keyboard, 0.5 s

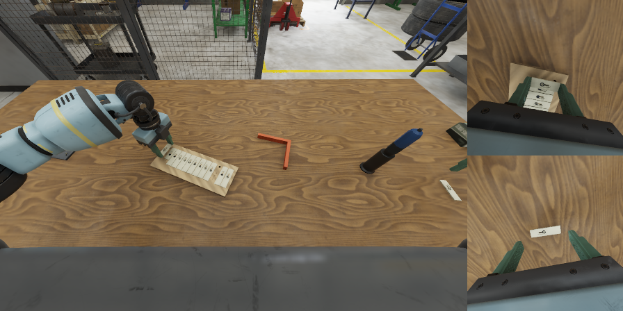R 716 433 205, 0 100 -4, -8 -4 -100, 89. L -253 452 351, 0 100 0, 39 0 92, 53. Base. Head 0 55. Camera 1251, 0 82 57, 100 0 0

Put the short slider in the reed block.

L> a5 f13 s1 x4
